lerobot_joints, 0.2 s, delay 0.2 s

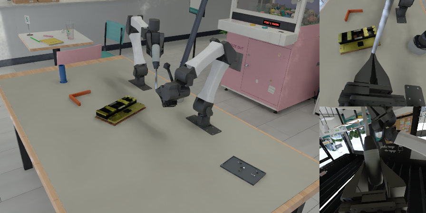R joints 78 -29 127 -7 109 0, 190 60 308, 51 86 -3, -86 51 0, 37. L joints -3 -26 141 58 32 83, 233 142 167, 12 -84 -53, -97 1 -23, 1. Camera 965 1171 723, -52 -72 -45, -82 58 3
{"right_j1.pos": 78.3, "right_j2.pos": -28.7, "right_j3.pos": 127.4, "right_j4.pos": -7.1, "right_j5.pos": 108.8, "right_j6.pos": 0.4, "right_grip.pos": 49, "left_j1.pos": -3.2, "left_j2.pos": -25.9, "left_j3.pos": 140.5, "left_j4.pos": 57.9, "left_j5.pos": 32.3, "left_j6.pos": 83.0, "left_grip.pos": 2}

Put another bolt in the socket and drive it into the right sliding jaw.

{"right_j1.pos": 78.4, "right_j2.pos": -28.7, "right_j3.pos": 127.4, "right_j4.pos": -7.1, "right_j5.pos": 109.3, "right_j6.pos": 0.4, "right_grip.pos": 36, "left_j1.pos": -2.9, "left_j2.pos": -25.9, "left_j3.pos": 140.5, "left_j4.pos": 57.4, "left_j5.pos": 32.5, "left_j6.pos": 84.0, "left_grip.pos": 22}
